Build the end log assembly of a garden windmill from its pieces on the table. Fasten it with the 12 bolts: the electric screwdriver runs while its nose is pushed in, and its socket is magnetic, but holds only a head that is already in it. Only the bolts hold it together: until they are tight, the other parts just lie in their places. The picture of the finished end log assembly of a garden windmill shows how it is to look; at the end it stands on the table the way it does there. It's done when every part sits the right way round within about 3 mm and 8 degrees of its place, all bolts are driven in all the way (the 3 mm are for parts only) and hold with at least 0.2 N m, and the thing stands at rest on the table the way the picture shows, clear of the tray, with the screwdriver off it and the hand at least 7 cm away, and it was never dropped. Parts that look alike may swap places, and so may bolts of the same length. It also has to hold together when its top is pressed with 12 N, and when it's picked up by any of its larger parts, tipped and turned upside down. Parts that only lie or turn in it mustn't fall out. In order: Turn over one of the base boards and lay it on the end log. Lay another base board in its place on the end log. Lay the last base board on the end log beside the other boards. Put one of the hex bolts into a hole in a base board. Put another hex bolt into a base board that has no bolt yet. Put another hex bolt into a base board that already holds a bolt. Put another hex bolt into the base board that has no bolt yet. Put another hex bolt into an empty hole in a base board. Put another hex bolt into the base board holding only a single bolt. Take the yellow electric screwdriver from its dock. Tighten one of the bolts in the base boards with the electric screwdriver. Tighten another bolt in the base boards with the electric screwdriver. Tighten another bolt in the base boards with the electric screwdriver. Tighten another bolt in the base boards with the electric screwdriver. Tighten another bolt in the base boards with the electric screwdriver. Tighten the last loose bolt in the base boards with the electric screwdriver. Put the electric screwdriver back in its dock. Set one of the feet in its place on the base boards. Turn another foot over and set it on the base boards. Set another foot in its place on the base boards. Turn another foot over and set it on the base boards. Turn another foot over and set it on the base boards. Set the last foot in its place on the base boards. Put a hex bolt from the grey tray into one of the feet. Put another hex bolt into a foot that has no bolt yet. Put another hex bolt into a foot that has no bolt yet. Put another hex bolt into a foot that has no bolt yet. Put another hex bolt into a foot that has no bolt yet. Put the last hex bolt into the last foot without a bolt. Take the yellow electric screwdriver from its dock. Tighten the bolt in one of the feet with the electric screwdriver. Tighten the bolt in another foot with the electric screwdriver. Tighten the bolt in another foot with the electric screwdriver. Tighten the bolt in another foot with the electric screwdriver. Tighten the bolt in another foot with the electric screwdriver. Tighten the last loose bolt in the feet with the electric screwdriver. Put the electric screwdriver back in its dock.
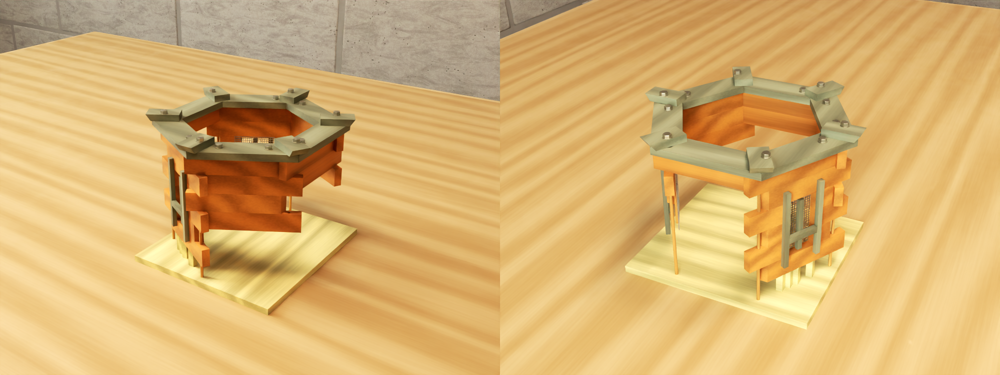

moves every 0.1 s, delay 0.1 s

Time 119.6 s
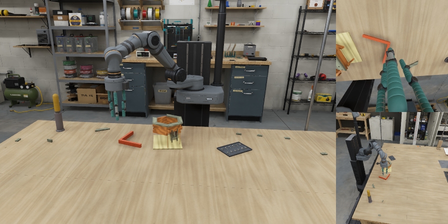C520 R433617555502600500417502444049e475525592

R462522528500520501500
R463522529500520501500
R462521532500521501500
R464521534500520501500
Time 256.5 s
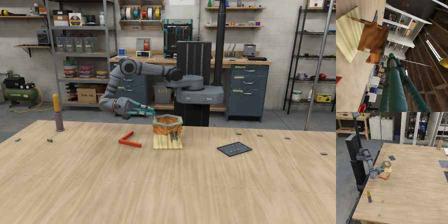C520 R479612558590505456540449576014e442559604

R499482500507499515503
R509486498502498516500
R525493496495495517500
R537498495489492519495
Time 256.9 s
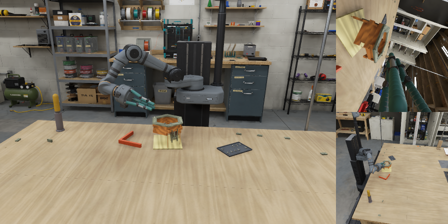C520 R479604558586527458550454573017e451540605

R542501494485489522500
R544502494485487523500
R544503494486485523500
R542504494486484523500
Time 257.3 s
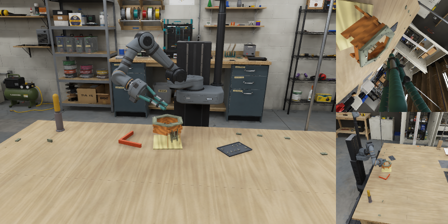C520 R497604555580547463548486586012e470524601

R541505494486483522500
R542505494487482521500
R542504494489481521500
R541504494490479521500
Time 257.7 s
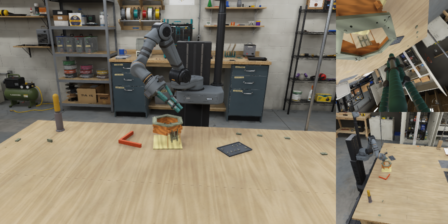C520 R515606552569566470524518595012e493513599

R540505494490478520500
R538509494491478519500
R537514494492477519500
R535519494494476518500
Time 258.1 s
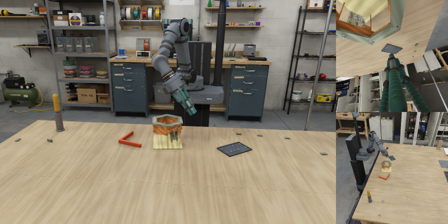C520 R533609549554582479485533593012e516508600

R532521494495475517500
R530523493495475516500
R530524492496474516500
R530523492498473516500
